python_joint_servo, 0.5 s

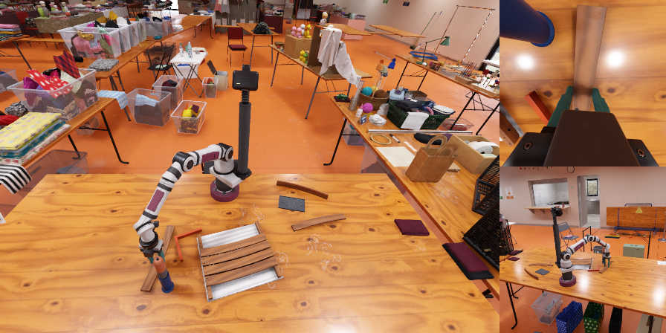R joints -12 62 66 -16 61 -42, 506 109 13, 0 0 -100, 61 -79 0, 37. Camera 667 728 979, -61 -50 -62, -66 75 5
arm.servo_j([-0.210, 1.080, 1.152, -0.286, 1.064, -0.741])
arm.gripper.move(0.037)

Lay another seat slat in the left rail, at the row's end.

arm.servo_j([-0.194, 0.997, 1.211, -0.294, 1.091, -0.748])
arm.gripper.move(0.000)
